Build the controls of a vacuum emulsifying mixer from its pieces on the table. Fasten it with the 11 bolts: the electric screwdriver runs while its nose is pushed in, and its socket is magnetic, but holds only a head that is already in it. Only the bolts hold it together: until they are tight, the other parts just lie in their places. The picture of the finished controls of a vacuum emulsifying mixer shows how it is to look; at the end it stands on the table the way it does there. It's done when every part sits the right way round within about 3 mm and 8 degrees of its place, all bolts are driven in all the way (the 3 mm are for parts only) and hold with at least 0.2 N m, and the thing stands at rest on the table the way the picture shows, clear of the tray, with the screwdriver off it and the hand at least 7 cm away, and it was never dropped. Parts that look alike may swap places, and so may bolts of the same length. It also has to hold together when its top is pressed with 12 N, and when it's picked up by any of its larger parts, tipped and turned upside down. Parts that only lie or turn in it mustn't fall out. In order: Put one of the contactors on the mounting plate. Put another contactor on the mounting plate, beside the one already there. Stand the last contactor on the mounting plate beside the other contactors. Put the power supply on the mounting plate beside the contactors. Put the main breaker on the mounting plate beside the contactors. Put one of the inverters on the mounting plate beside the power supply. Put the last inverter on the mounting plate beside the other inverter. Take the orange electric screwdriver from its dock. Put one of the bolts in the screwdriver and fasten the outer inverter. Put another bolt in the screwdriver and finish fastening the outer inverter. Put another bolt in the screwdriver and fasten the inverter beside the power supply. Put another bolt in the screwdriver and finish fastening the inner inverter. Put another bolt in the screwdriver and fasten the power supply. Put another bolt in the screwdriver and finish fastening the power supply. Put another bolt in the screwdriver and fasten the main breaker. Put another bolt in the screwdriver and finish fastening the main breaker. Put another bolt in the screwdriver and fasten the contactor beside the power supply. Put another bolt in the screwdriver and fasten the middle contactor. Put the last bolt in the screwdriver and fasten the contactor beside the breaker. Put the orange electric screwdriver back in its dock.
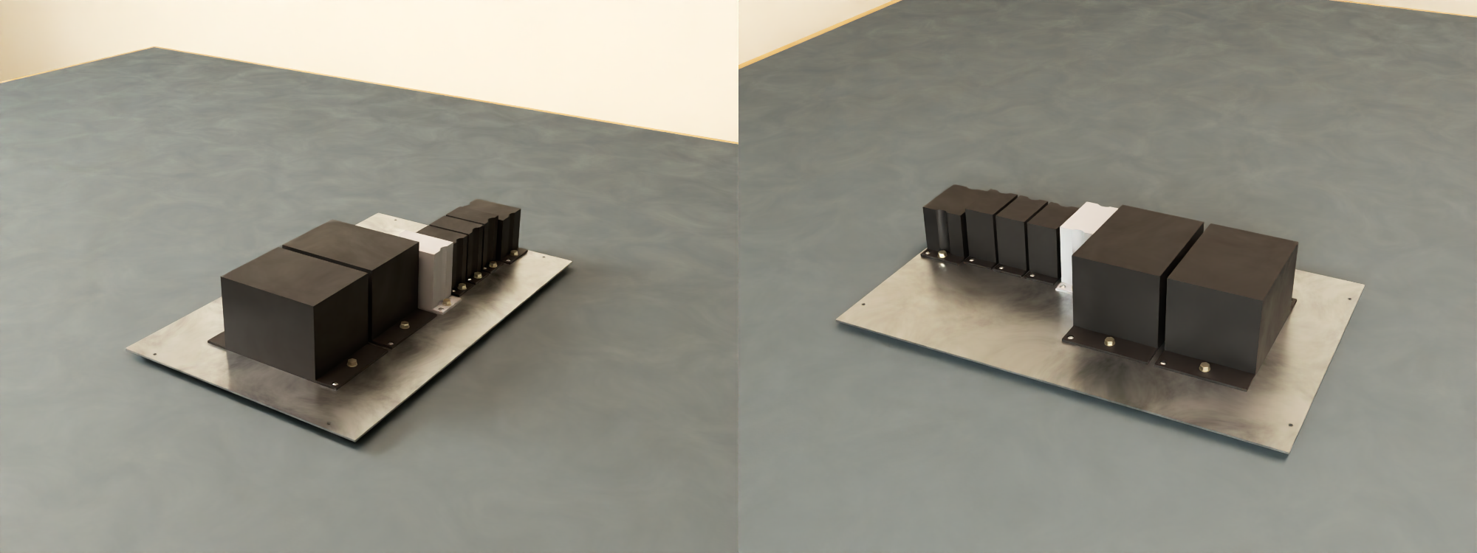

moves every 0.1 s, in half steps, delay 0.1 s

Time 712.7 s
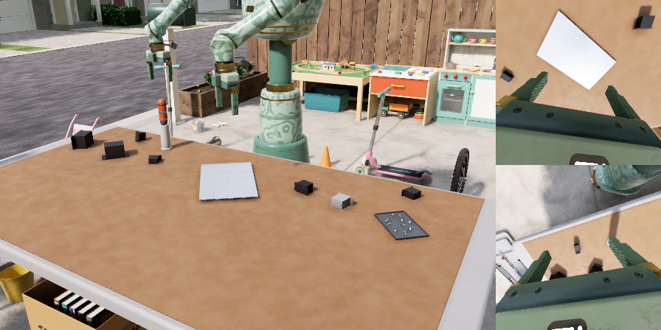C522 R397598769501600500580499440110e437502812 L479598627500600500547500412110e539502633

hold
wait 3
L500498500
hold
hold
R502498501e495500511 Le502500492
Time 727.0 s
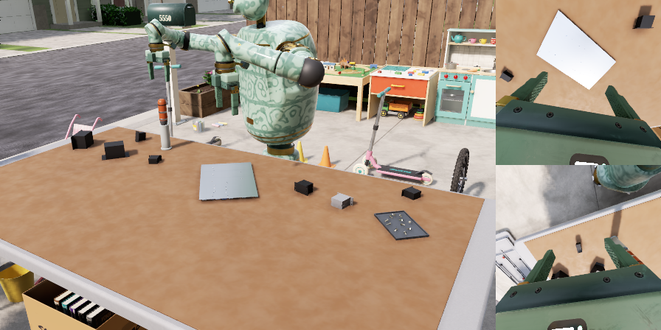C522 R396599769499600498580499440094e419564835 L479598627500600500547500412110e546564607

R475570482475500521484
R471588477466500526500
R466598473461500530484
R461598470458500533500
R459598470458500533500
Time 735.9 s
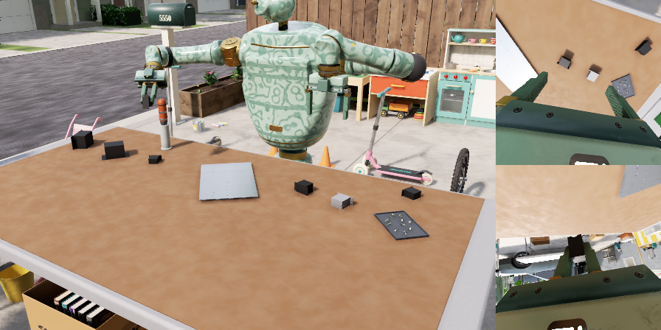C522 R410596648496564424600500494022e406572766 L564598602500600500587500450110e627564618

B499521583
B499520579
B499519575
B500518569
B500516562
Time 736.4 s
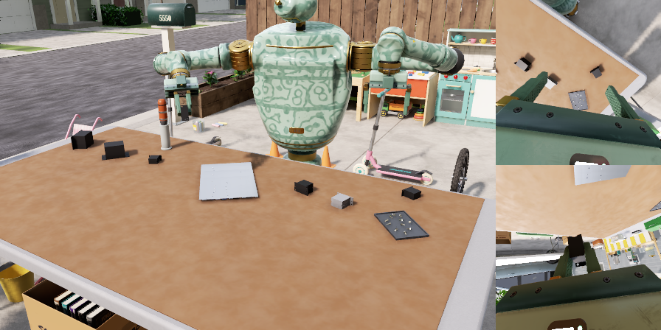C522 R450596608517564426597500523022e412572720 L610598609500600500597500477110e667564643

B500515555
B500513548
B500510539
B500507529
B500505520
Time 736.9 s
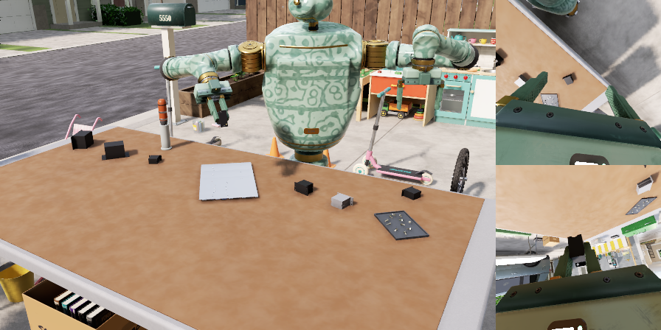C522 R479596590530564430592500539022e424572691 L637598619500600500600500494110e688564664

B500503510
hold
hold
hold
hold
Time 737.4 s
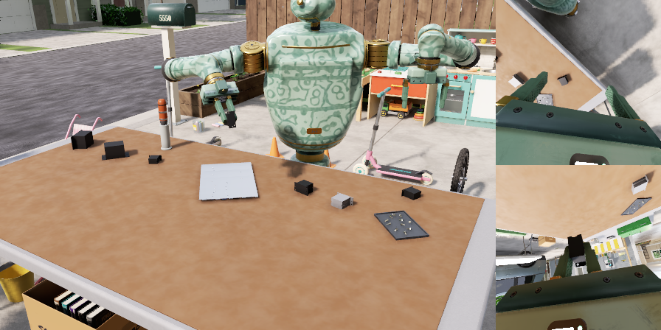C522 R483596588532564431591500542022e427572686 L641598621500600500600500497110e692564669

hold
hold
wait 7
R499502502501500503500
R498508504502498510500
R497520507504494520500
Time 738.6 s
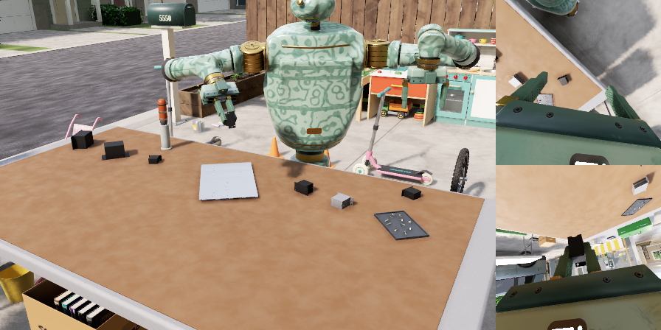C522 R483596589531565431591501542022e427572686 L641598621500600500600500497110e692564669

R492536512509490537500
R488552516515486553500
R483566521520480569500
R483574523526474576500
R481578526531472579500
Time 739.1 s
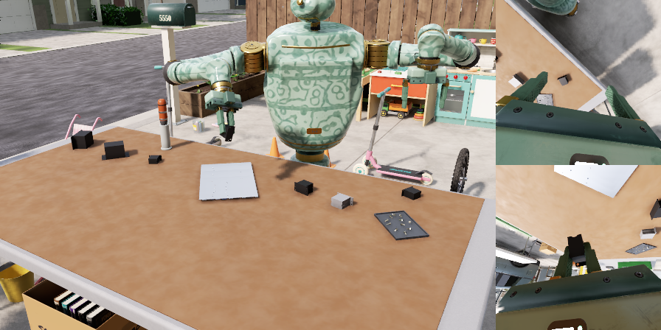C522 R480609592507581442577533555022e429574680 L641598621500600500600500497110e692564669

R478576527536472579500
R479574530539470576500
R479572530545470572500
R481570531549470570500
R481568531552470567500
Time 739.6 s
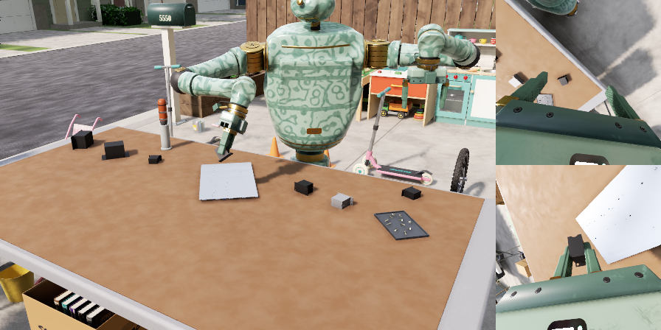C522 R475629599462587468529545585022e438579664 L641598621500600500600500497110e692564669

R482566529556474564500
R484562525555478557500
R488552521547482546500e557506450
R490546517536486532500e547500461
R492548512522492519500
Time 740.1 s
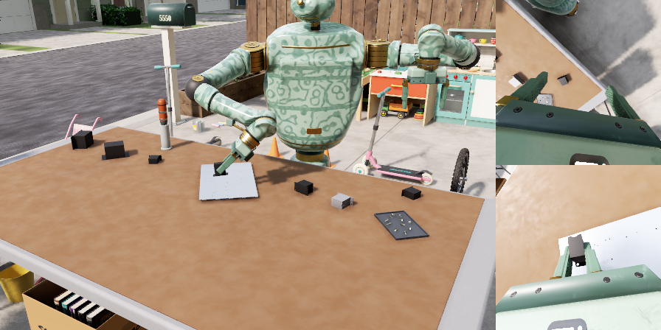C522 R471644606427567491495507600022e453583650 L641598621500600500600500497110e692564669

R496552509511498510500
R497544505
R499526502
R500510500
hold
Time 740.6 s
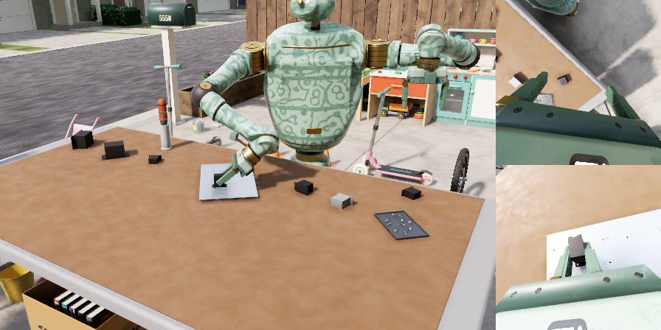C522 R470655607422563495493499600022e459588647 L641598621500600500600500497110e692564669

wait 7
R502500501
R503502499
R501504498500498500500
R501506498
R500506500
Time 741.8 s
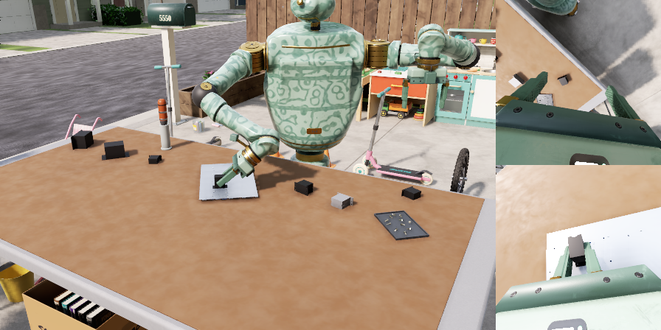C522 R470655606423563494492499600022e459589647 L641598621500600500600500497110e692564669

R500506500
R499506502
R501504503
R501504503
R502504501
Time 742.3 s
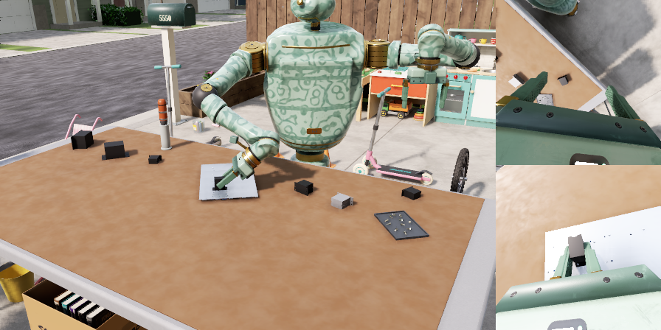C522 R470657606423563494492500600022e459590647 L641598621500600500600500497110e692564669

R502506501500500500500
hold
hold
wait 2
Re503488493
hold
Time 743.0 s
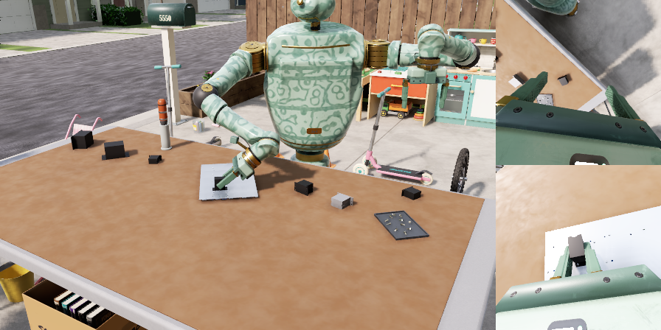C522 R470657606422563494492500600022e460590647 L641598622500600500600500497110e692564669

hold
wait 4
R500504500
R500502500500500500515
hold
hold
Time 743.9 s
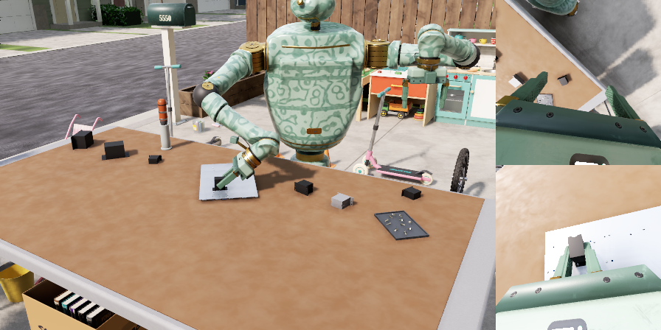C522 R470657606422563494492499600034e460589646 L641598621500600500600500497110e692564669

hold
hold
hold
hold
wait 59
R505494503
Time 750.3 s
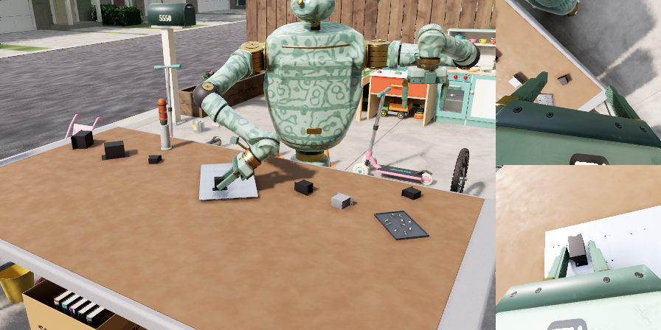C522 R470657606422563494492500600037e460589646 L641598621500600500600500497110e692564669

R512488503
R525478503
R537468502498502499500
R529466500496506494500
R508474502493514488504
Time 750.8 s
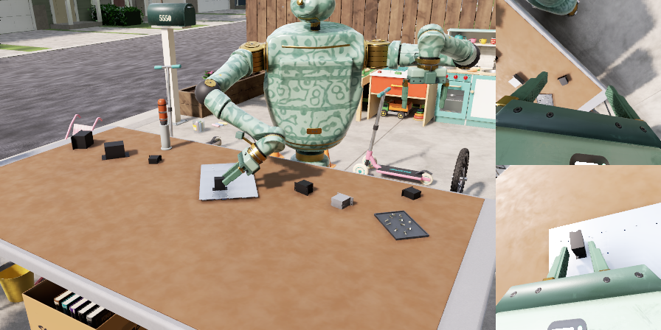C522 R476652607423563494492501600037e462585644 L641598621500600500600500497110e692564669

R473486505488524479500
R444494507483534470503
R420500506481544465500
R407502505480552462504
R404502510486556465500
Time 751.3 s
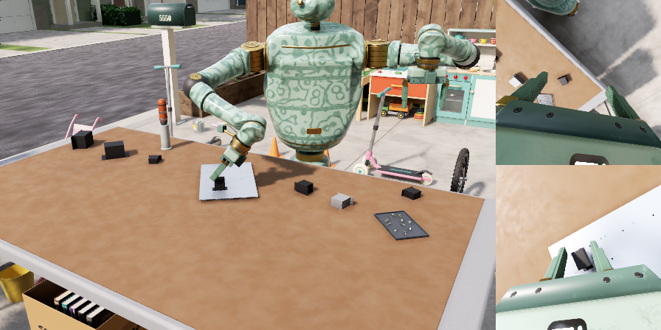C522 R464650608440580505523512597048e451582651 L641598621500600500600500497110e692564669

R409500519490556469504
R416498538499554475500
R422498554504552482504
R426502571510550487500
R432506583517546492504
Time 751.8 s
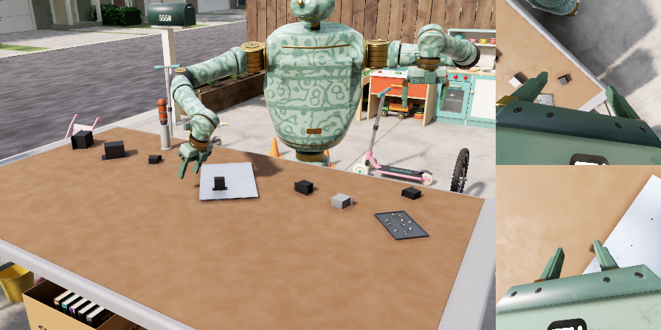C522 R442650616467591525568505573056e437579666 L641598621500600500600500497110e692564669

R438504590520544496500
R441502592521542499500
R439502591521542501500
R435502591525542503500
R433502590526540506500
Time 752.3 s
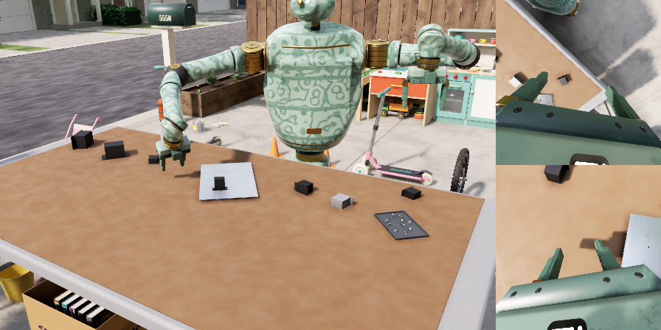C522 R425652639484585550591493541060e430577678 L641598621500600500600500497110e692564669

R431502589528540507500
R435502586529538509500
R437500585528536511500
R443500577526530510500
R452498564523524511500
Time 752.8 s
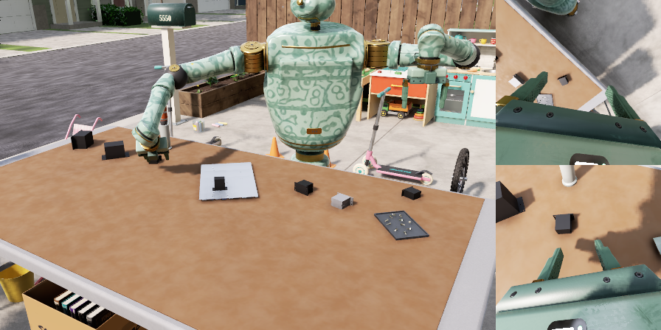C522 R408652662500569572600494505060e429578681 L641598621500600500600500497110e692564669

R465500545518516509500
R478500527511510505500
R488500516505504503500
hold
hold
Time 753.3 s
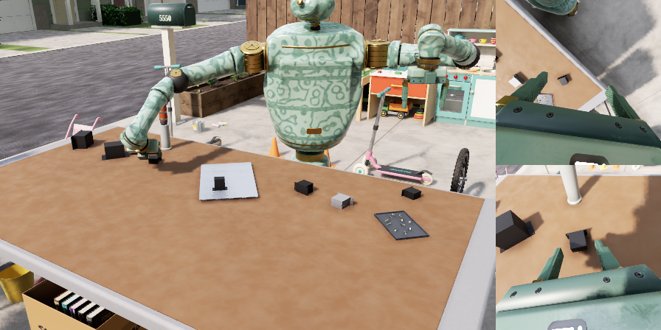C522 R401652671506560580600499493060e430582680 L641598621500600500600500497110e692564669

hold
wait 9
R500502504
R499508511
R499516521502498501500
R499522530
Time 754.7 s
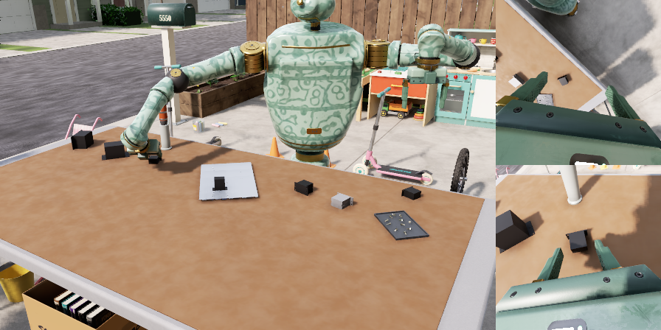C522 R401653671505560580600499494060e430582680 L641598621500600500600500497110e692564669

R500524533500498500500
R500524533
R501518525
R503512517
R503506508
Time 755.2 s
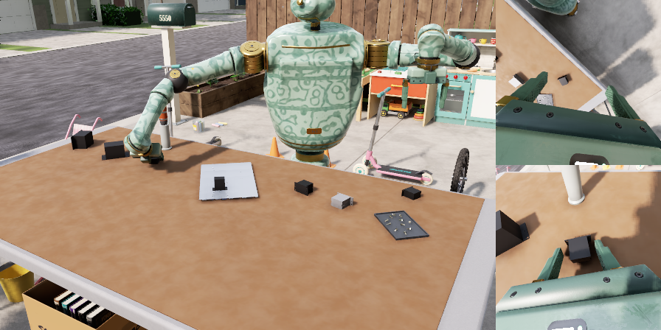C522 R401659679504560580600499495060e429583685 L641598621500600500600500497110e692564669

hold
hold
R500500500500500500460
R500500500500500500460
R500498500500500500460
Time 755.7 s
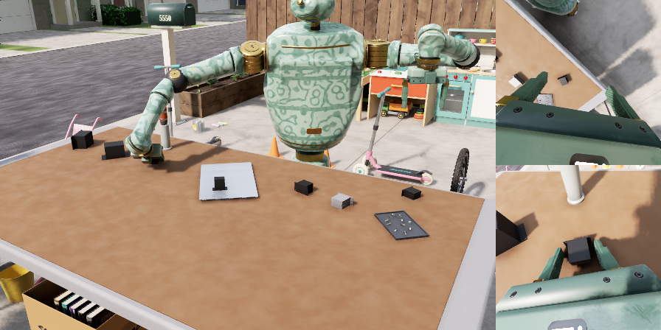C522 R401660680504560580600499495042e428583685 L641598621500600500600500497110e692564669

R500498500500500500465
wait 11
R499496502
R499488502
R502476501
R503460499499498497500
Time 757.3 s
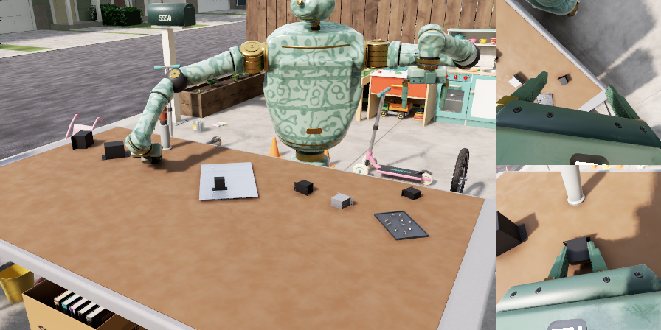C522 R401659680504560580600499495035e428582686 L641598621500600500600500497110e692564669

R502450496499496493500
R502454490498488486500
R507466481497478474500
R513480473495468460500
R518488467494460448500
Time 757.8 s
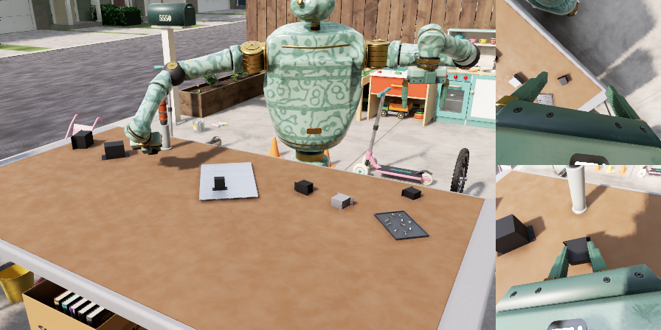C522 R402649678503561579599489505035e426577690 L641598621500600500600500497110e692564669

R520490458492452443500
R521490457492448443500
R521490457492448443500
R521490457492448443500
R521490457492446443500
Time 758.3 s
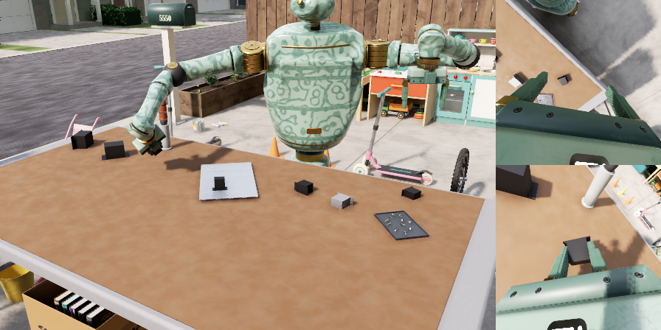C522 R407646667502565576572446544035e427577687 L641598621500600500600500497110e692564669

R521490457492446443500
R520488458493444444500
R521488459493444446500
R521490459493444446500e508494477
R521492457494444446500
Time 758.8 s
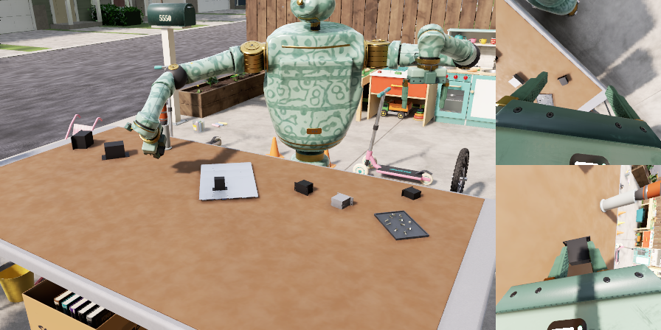C522 R412643656500570572508429570035e429578682 L641598621500600500600500497110e692564669

R519490456494442448500e508492473
R521490457494440448500
R521488457494440448500e510488474
R520488458495440449500
R520486458494440451500e513492473
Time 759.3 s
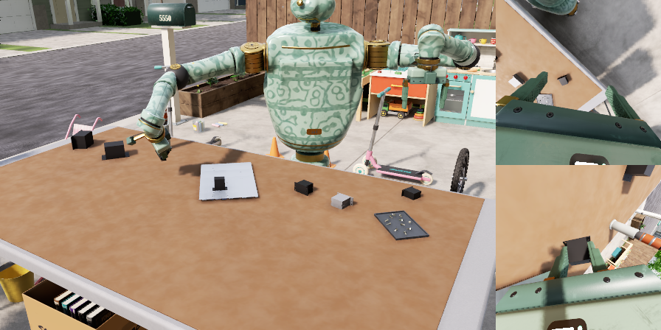C522 R417641644497574567441444559035e431577675 L641598621500600500600500497110e692564669

R520488458494440451500e513492473
R521488457494438451500
R519490460495440454500e515496474
R517492464497446459500
R515492469498456468500
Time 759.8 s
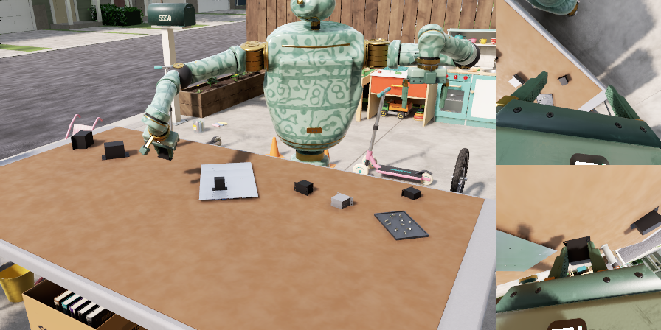C522 R423638633495578562403482515035e435575668 L641598621500600500600500497110e692563669

R509494480499470479500
R503494488499482488500
R500496496499492493500e501494494
hold
hold
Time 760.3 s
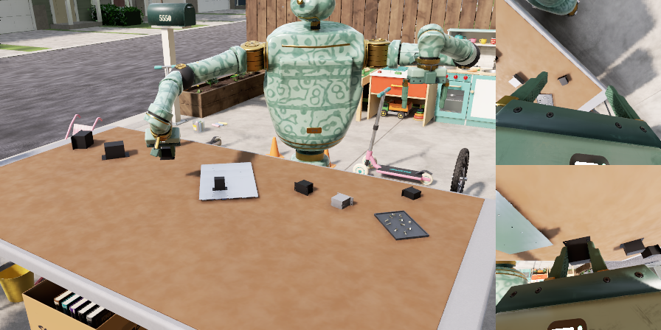C522 R425637628495580560400500491035e437575665 L641598621500600500600500497110e692563669

hold
hold
B500501500
B503505500
R502498501 B507512499
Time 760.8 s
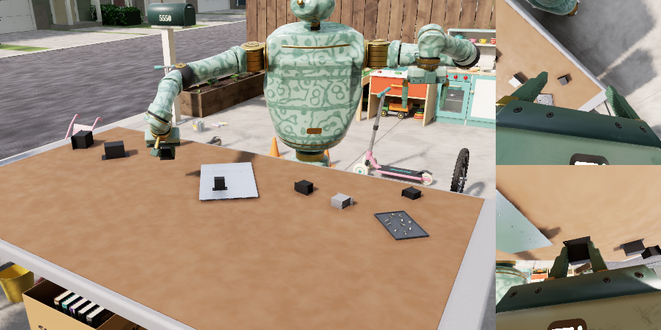C522 R425637628495580560400500491035e437575665 L641598621500600500600500497110e692564669

B511520499
B515527499
B519534499
B522539498
B524543498
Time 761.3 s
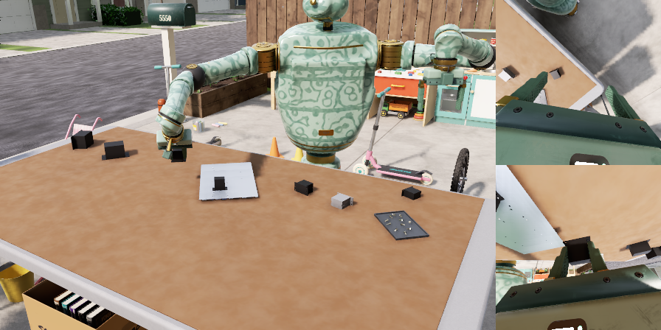C522 R437637621495580560400500491035e448575658 L654598613500600500600500496110e703564662

B525546498
B525546499
B524545499
B523542498
R499500502 B521538498
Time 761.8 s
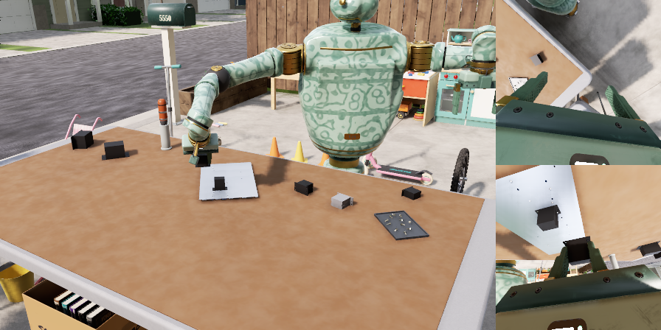C522 R460637608495580560400500492035e470575646 L676598599500600500600500496110e725564648

B518533499
B514526499
B510518499
B505509500
hold
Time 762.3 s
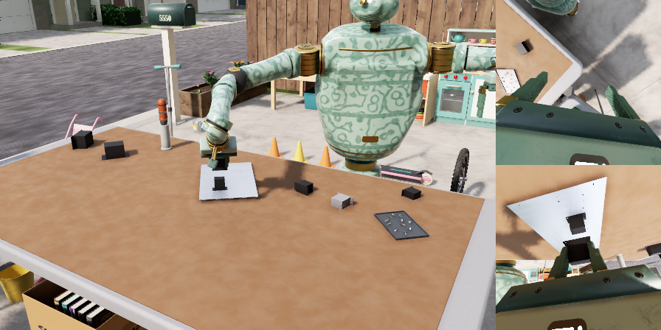C522 R473636600495580560400500492035e485575637 L689598590500600500600500495110e740564638

hold
hold
hold
hold
hold
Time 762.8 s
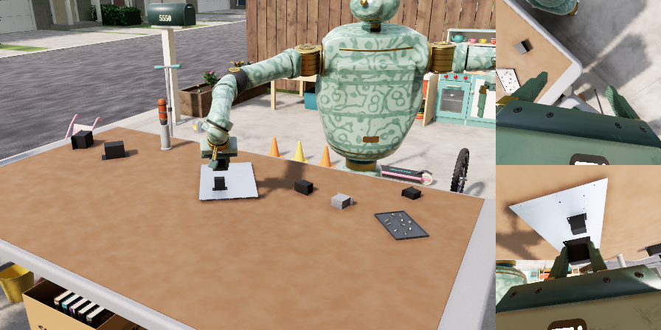C522 R473637600496580560400500492035e486575637 L689598590500600500600500495110e741564637

hold
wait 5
R498500499
R495500496
R494506495
R497518496
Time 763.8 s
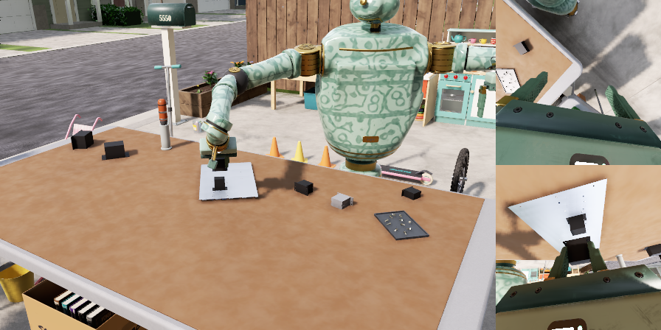C522 R472637600496580560400501492035e486575636 L689598591500600500600500495110e741564637

R499534497
R500548500
R500556500
R500556500
R499548502
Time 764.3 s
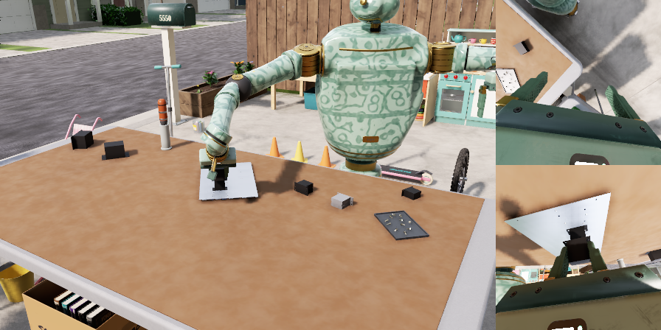C522 R472647599496580560400501492035e489581634 L689598591500600500600500495110e741564637

R501534503
R502520501
hold
hold
R499498502
